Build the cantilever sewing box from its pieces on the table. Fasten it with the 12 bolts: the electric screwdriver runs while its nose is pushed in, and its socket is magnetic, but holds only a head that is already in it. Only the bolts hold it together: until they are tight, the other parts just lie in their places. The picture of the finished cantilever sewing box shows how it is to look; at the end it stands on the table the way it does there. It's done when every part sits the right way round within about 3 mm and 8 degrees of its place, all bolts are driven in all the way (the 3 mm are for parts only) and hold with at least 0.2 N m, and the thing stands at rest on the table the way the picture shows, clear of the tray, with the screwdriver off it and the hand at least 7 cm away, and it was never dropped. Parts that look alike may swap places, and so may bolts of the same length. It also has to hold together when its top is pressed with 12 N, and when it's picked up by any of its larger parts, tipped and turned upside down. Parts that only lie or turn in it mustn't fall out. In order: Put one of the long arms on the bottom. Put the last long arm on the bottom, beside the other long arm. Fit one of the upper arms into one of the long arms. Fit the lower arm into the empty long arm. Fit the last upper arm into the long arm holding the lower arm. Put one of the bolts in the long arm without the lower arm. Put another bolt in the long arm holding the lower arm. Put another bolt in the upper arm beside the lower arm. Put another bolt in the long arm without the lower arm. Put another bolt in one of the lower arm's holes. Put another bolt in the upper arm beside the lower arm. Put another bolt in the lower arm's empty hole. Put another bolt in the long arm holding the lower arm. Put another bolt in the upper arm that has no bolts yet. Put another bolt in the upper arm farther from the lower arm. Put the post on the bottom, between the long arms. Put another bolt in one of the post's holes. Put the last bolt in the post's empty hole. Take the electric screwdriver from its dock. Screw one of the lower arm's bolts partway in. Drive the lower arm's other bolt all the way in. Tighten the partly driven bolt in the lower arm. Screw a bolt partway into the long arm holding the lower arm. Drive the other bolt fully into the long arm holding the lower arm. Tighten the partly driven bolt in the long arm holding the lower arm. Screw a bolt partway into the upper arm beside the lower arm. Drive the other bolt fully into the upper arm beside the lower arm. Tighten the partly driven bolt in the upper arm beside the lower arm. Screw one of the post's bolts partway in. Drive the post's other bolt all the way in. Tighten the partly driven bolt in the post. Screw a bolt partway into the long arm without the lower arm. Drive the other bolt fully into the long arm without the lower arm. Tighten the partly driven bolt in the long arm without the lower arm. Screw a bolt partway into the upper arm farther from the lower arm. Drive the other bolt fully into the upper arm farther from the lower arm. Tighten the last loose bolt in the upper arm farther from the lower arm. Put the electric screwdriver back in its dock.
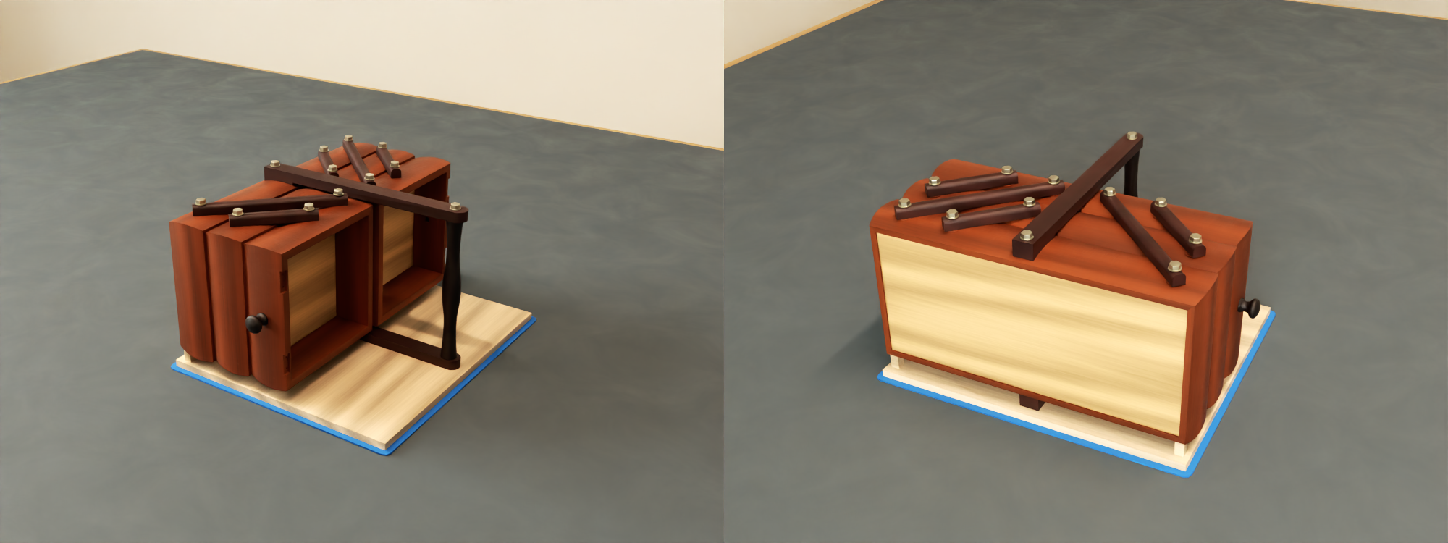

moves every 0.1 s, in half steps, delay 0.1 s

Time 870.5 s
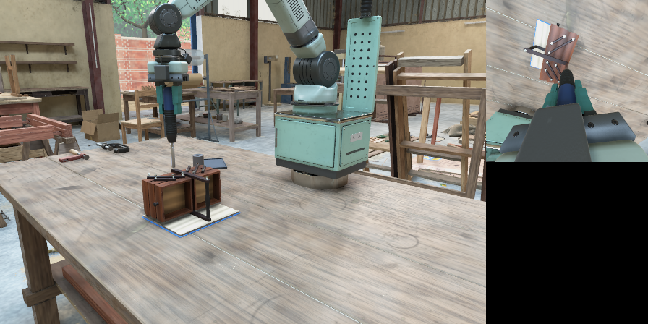C515 R452528490500600500403500525031e515429522

hold
hold
R500500500
hold
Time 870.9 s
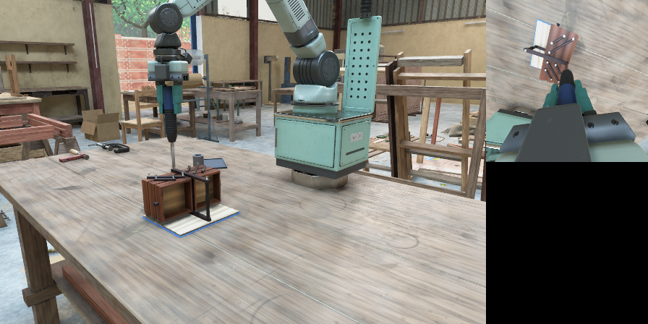C515 R452527489500600500403500525031e516429522

hold
hold
hold
hold
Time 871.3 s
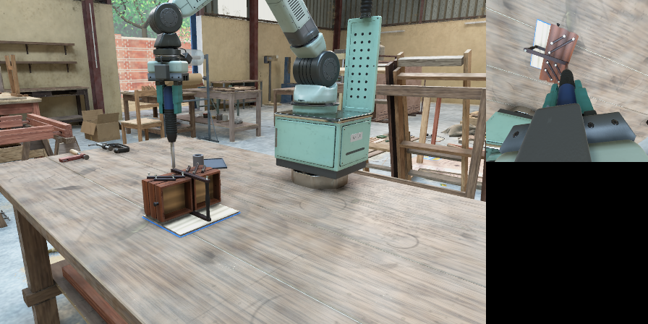C515 R452527490500600500403500525031e516429522

R500496500
R500494500
R500492500
R500490500
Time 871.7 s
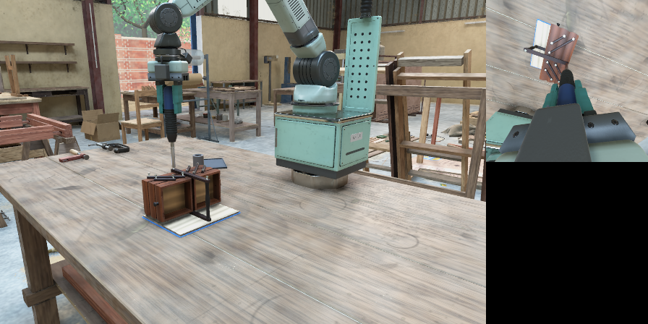C515 R452527490500600500403500525031e516429522

hold
hold
hold
hold
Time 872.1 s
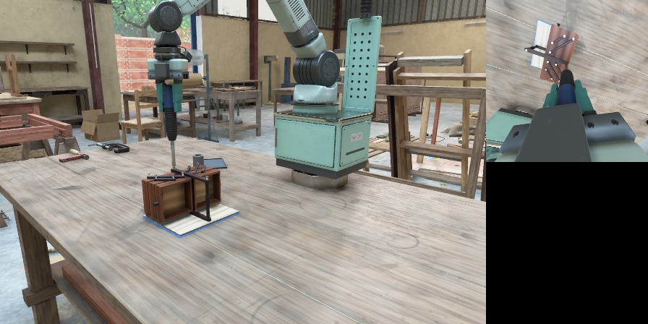C515 R452526490500600499403500525031e516428522

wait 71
R501496498
R506492492
R517488484
R534490469
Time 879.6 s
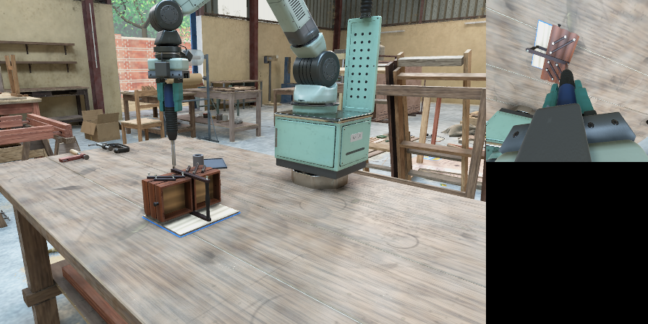C515 R453526489500600499403500525031e516428522

R549494457
R556498451
R555498454
R553498456
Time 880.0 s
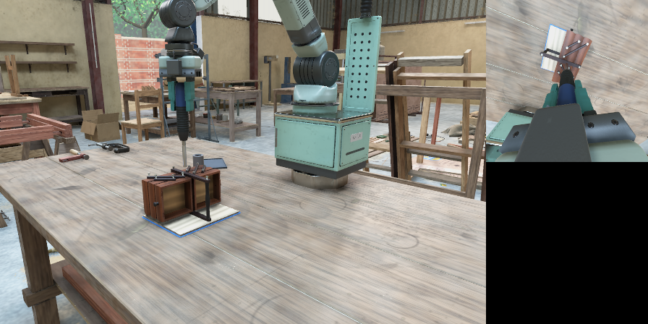C515 R463525480500600499403500525031e522426520

R548498460
R539498466
R532498472
R527498475
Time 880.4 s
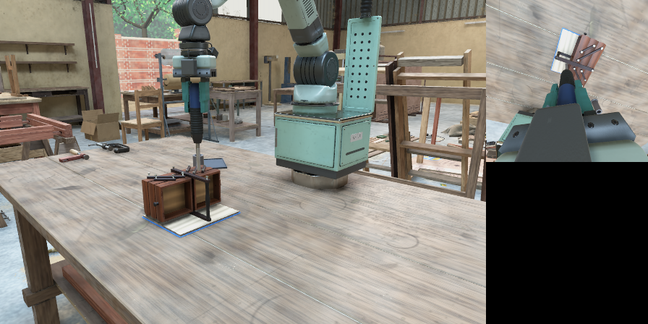C515 R472525472500600500403500525031e526425517

R524498480
R515498486
R508498492
R503502495
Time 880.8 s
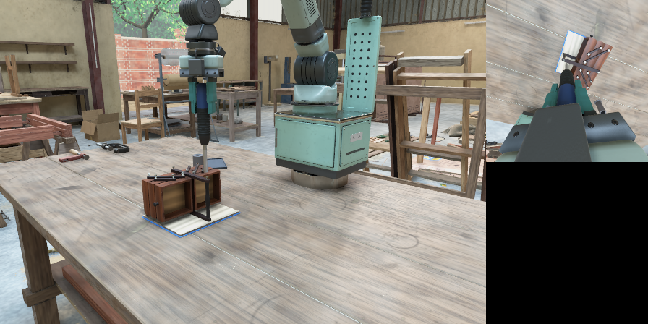C515 R477525468500600499403500525031e528425516

R502508500
R500510500
R500508500
R501504498
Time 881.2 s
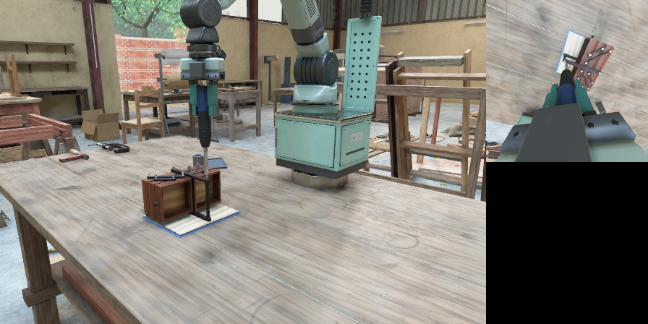C515 R477527468500600499403500525031e528425515

R502502493
R502498491
R501498494
hold
